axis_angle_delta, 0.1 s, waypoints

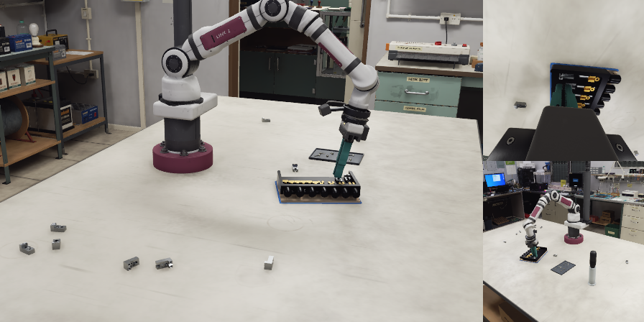R 443 -10 39, -19 -8 -98, 37 -93 0, 6. Camera 661 -1350 532, -32 89 -33, 94 34 1

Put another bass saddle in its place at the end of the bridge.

position: 0.1 0.0 0.0; gripper: 2.0
